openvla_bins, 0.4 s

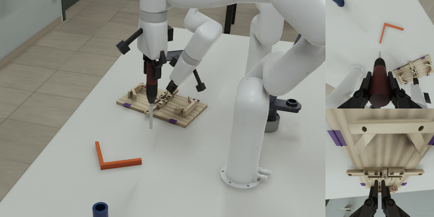R 38 -86 1721, -42 64 65, -52 42 -74, 6. L -30 -115 1288, -3 86 51, -50 -46 74, 34. Camera 896, 4 -86 -51

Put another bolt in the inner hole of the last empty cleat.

128 138 133 129 128 127 0 128 128 128 128 128 128 0
